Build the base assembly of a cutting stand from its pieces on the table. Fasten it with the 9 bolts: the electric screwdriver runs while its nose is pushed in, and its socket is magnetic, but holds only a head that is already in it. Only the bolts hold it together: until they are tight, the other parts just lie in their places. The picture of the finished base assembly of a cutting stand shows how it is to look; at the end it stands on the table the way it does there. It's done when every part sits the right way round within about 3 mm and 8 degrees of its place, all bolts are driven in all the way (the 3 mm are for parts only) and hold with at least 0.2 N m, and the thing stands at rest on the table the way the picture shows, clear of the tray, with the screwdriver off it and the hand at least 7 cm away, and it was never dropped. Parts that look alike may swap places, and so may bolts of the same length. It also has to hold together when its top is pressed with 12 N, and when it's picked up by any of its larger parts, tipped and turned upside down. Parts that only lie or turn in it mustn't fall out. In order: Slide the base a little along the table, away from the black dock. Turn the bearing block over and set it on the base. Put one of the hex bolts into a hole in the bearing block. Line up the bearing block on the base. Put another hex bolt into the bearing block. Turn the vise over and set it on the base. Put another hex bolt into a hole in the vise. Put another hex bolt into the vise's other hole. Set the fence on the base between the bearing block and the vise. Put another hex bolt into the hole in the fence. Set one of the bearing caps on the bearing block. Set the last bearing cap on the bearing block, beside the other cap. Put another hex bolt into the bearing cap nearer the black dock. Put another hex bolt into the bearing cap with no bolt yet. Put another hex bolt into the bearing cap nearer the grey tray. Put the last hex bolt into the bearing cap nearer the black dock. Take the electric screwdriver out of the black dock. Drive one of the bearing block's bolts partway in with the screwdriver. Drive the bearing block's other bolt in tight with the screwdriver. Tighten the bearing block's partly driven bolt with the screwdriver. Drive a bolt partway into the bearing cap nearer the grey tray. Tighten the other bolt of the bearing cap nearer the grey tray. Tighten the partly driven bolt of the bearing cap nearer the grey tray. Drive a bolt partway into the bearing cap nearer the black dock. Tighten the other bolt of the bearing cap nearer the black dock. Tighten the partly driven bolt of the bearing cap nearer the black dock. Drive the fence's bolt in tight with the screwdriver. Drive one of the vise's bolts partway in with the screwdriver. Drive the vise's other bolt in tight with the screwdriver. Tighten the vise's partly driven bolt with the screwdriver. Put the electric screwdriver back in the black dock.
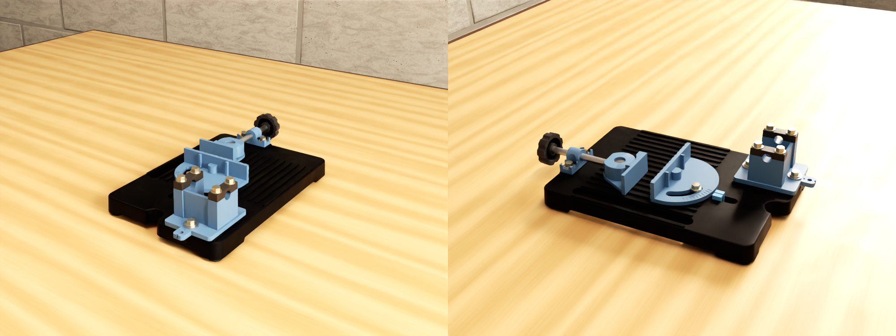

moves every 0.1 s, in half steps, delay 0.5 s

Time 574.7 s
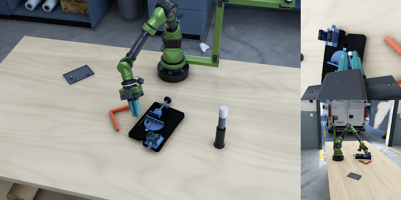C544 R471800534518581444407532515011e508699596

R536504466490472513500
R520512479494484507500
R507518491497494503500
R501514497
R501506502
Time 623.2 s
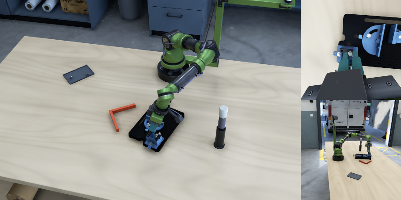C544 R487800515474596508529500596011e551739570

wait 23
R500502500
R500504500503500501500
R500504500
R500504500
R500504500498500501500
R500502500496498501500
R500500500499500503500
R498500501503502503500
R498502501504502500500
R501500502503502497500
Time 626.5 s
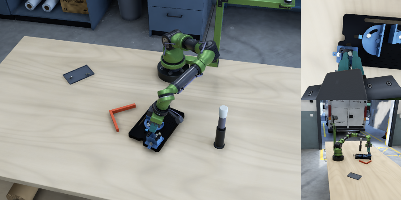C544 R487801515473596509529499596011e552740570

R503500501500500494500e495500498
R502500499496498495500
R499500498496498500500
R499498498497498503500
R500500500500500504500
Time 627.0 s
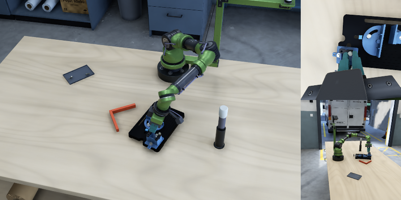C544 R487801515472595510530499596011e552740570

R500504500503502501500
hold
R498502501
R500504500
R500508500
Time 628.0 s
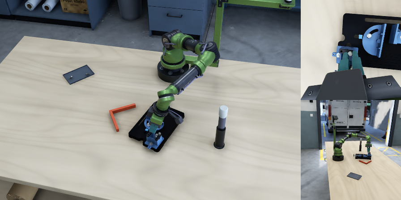C544 R487802515473596509529499596011e552741570

hold
hold
hold
hold
hold
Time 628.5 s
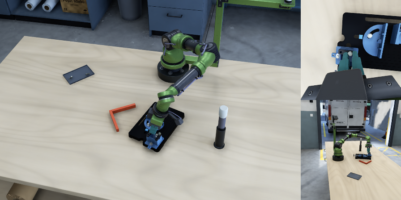C544 R487803515473596509529499596011e552742569

hold
R500500500500500500514
R500500500500500500504
hold
hold
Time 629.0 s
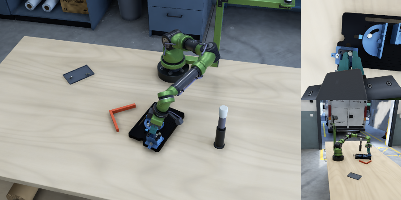C544 R487803515473596509529499596011e552742569

hold
hold
hold
hold
hold
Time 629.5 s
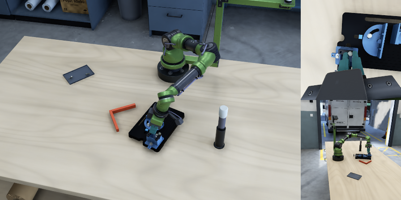C544 R487803515473596509529499596014e552742569

hold
hold
hold
hold
hold
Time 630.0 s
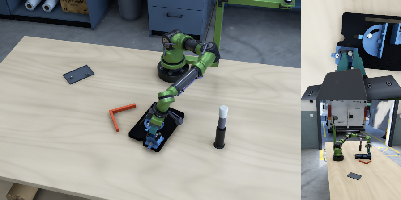C544 R487803515473596509529499596015e552742569

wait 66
R502494499
R502484499
R504474499
R507468497
R507470497
R506476498
R502486499
hold
R500500500
hold
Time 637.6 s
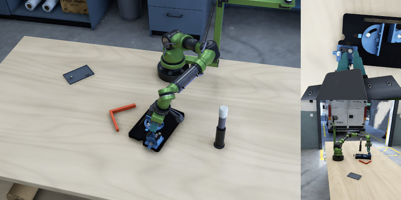C544 R489797515473596509529499596015e552738571

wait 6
Re488474507
Re475452512
Re469446515
Re467450513
Re464454512
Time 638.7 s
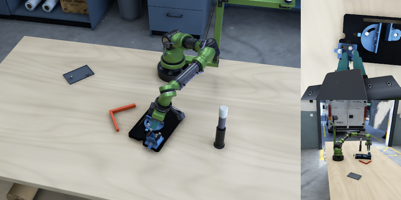C544 R489795514473596509529499596015e552738571

Re461458511
Re460462512
Re457466511
Re456470509
Re456474509
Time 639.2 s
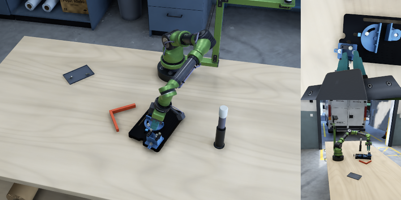C544 R489795514473596509529499596015e544724575

Re456478509
Re455480507
Re457484506
hold
hold
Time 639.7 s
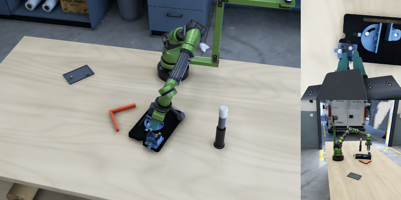C544 R489795514473596509529500596015e532715578

hold
R500500500
hold
hold
hold
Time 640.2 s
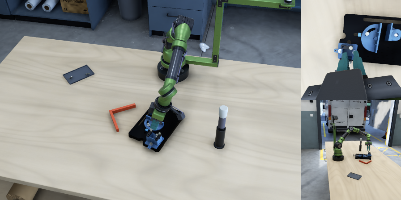C544 R489795514473596508529500596015e524712579

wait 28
R491502510498504501508
R474506528496514500500
R458508545493522499500e477476524
R446508558492528497500
R440510565490530497500
R434510567491532499500
R431510571491534499500
R433510570490534497500
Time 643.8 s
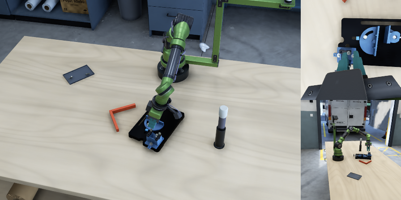C544 R485796518474596508536502593015e524710581

R433512570492534497500
R433512570492534497500
R433512570492536497500
R431512571493536499500
R433512570493534499500
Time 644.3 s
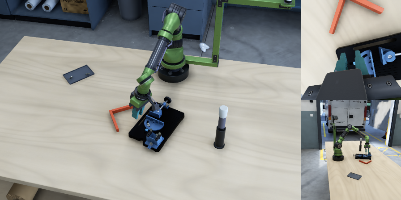C544 R466799539479597506564509576023e515702590

R433510570493534499500
R433510570494534496500
R433510570494534496500
R435510569495534498500
R434512567495534498500
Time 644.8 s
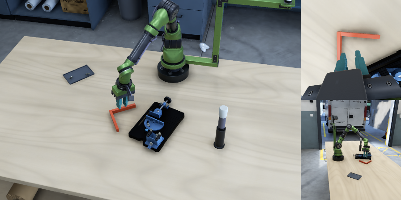C544 R448802558483598505586512550023e507700594

R433512568495534498500
R433512570495534498500
R433512570495536498500
R433512570495536498500
R433510570495534498500
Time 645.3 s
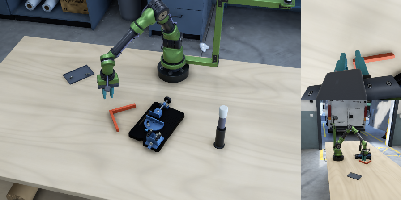C544 R429805577488599504598511518023e495702595

R433510570496534495500
R431510571496534495500
R433512570497534497500
R434512572497534497500
R434510572497536497500
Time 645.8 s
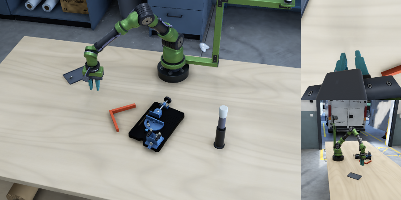C544 R411809597492600503598508484023e480708596

R435510569499534496500
R438510566499532498500
R444510559499528498500
R453508549499524498500
R468506532499518498500
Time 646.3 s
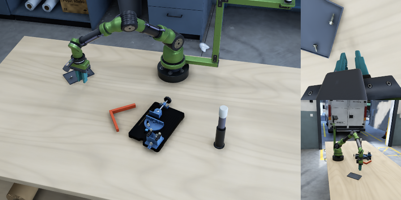C544 R393812617497600501588503452023e462720602

R486504514
hold
R499500498
hold
hold
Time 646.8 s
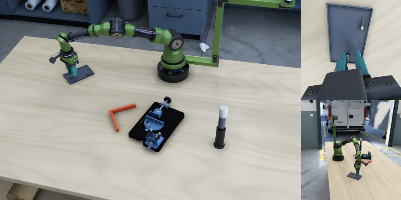C544 R379814631501600500573500432023e449732611

hold
hold
hold
hold
hold
hold
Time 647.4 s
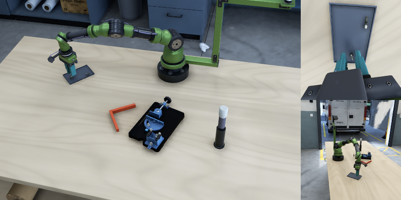C544 R379814632501600500573500432023e449733611

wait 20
R500506500500500500494
R500516500
R500522500
R501520502501500502504
R500514500
R499512498
R500510500
hold
hold
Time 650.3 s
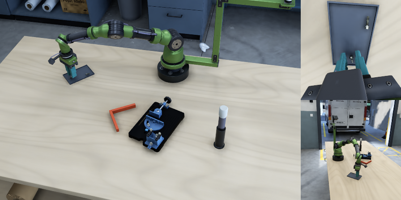C544 R379818632500600500573500432017e448734611

R500500500500500500483
hold
hold
hold
hold
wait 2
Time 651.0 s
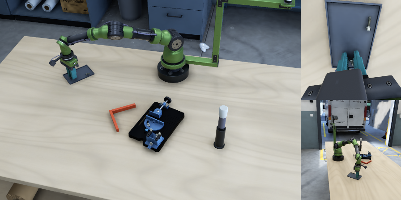C544 R379820632500600500573500432017e448735610

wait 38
R500496500
R502484499
R506474493500498500500
R518474480499496498500
R532480468499496498500
R548492453500494500500
R559502442500492500500
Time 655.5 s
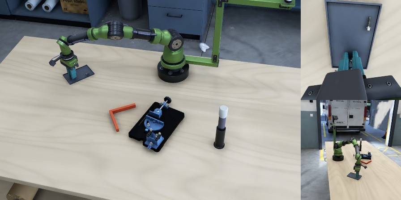C544 R379819632500600500573500432011e449734610

R563506436500490500500
R563506438500490500500
R559504442499492498500
R551504449499492498500
R538508461
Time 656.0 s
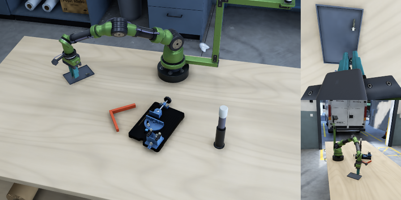C544 R387815623500600500576500435011e457725603

R526512474502496499500
R513516488
R506520498
R501518502
R500512500
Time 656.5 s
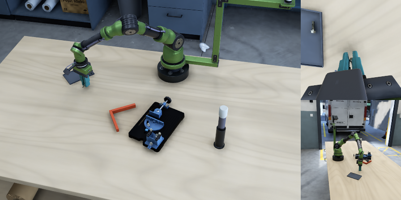C544 R403816607500600500581500442011e468718595

R500504500498500501500
hold
hold
hold
hold
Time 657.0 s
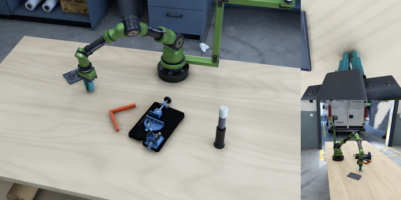C544 R405821605500600501582500443011e468719593

hold
hold
hold
R500500500500500500514
R500500500500500500505
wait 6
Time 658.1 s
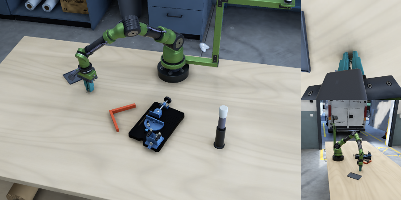C544 R405821605500600500582500443011e468719594

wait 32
R500500500500500500507
R500494500495500504500
R499486498489500509500
R499486498476500516500
R499490498464500523500
R500492500458502530500
R500492500455502533500
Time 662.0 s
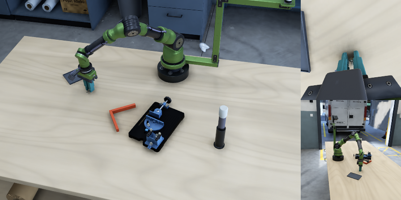C544 R405821605499600499582500443016e468719594

R501490502455502533500
R501490502454500531500e483496561
R500488500456500531500e474514528
R499488503457500532500e467526513
R497488503464500528500e463530509
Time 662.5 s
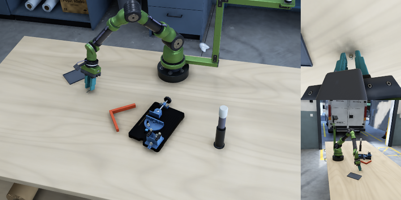C544 R405818605476591467581500442023e470707613

R498492505474500521500e467530505
R501496502484500513500
hold
hold
hold
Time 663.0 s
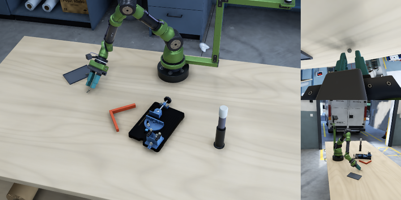C544 R406815605454561436581500441023e463711622

R500500500
hold
hold
hold
hold
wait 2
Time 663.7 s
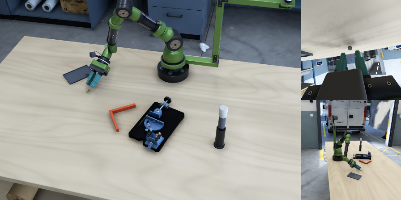C544 R406814605450554432581500441023e460713623

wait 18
R499500498500500500493
R495506493e495508487
R490514487
R490516487e488518477
R494512490
R494508491e495514476
R494508491
R496504495
R497502499
hold
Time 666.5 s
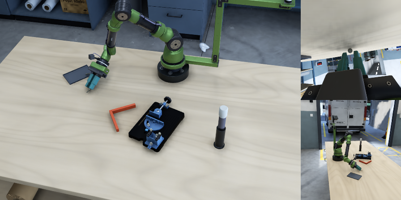C544 R404817603451554432581500441016e458716619

R500500500500500500484
hold
hold
hold
hold
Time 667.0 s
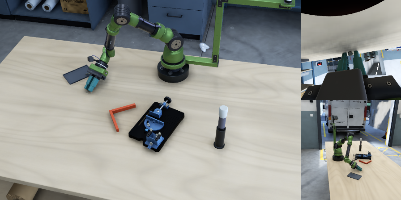C544 R403818602450554432581500441016e457718616

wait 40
R500498500
R502486499e509494485
R503474497502500499500
R513470484506500498500
R525472471510500494500
R539480452517500489500
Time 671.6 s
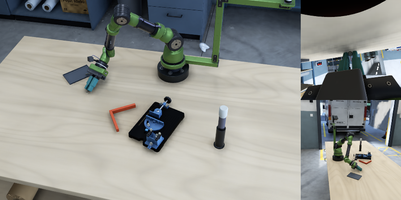C544 R403818602450554432581500441011e457718616

R549488435522498485500
R557492427526498483500
R559492427526500483500
R561494428526500483500
R561494428527498481500
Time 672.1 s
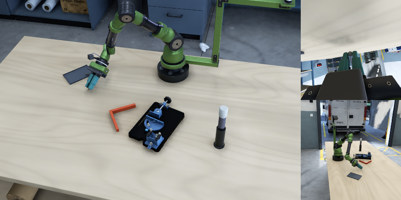C544 R407811597452559435581501441011e469709610

R560492430525498481500e561484486
R557490434524500484500e563496464
R557490432524500484500
R559490431526500483500
R560490430526500483500
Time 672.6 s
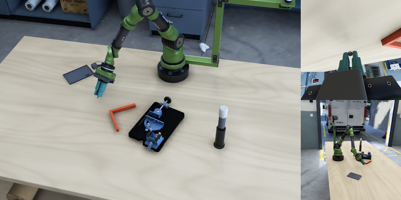C544 R421809579462578450582502442011e487701604

R562488430525500481500
R562488430527500481500
R562488430527500482500
R564488429526498483500
R564488429525498481500
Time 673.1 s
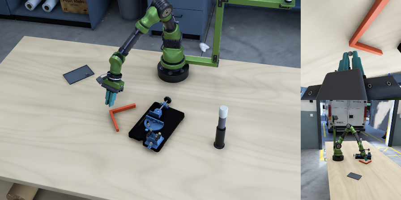C544 R437806560477592470583503444011e504700595

R564488429525500481500
R562488430525500481500
R562488430524498480500
R561486428524498480500
R557484432523498482500
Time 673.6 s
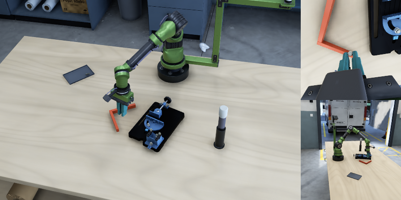C544 R454803540492600494584503445011e517710580

R551486439519500484500
R543492450516500487500
R531500464511500491500
R519510477506500493500
R509516490
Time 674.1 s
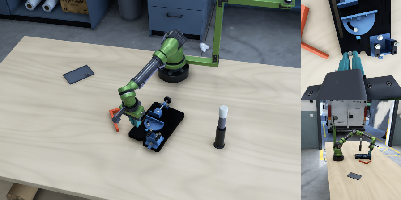C544 R471799521510598518585502447011e514725568

R503512497
R500506500
hold
hold
hold
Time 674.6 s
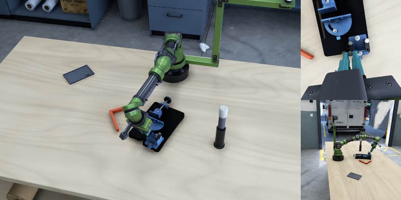C544 R481798509519593532585501447011e504742560

hold
hold
hold
hold
hold
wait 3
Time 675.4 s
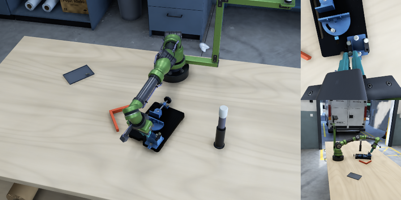C544 R481800508520593532585500447011e504743560

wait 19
R500502500502500499500
R500504500
R501504502
R501504502501498502500
R498502501503498503500
hold
R500502500503500497500
R503502501500502494500
R502500499496504495500
R501498497494502500500
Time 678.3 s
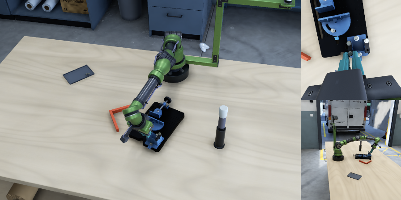C544 R481801509519592533585501448011e504743560

R499500498496498506500
hold
R498500501503498503500
R499502503
R501502502502500499500
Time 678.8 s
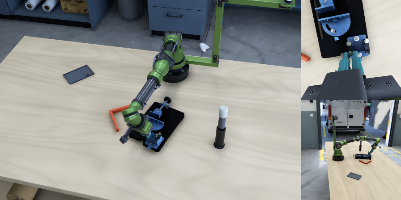C544 R481801509522592532584499447011e503743560

R502502499501502497500
hold
R500504500499500498500
R500506500
R500508500
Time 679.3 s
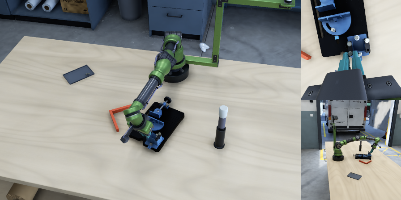C544 R481801509518593533585502448011e504744560

R500510500
R500508500
hold
hold
hold
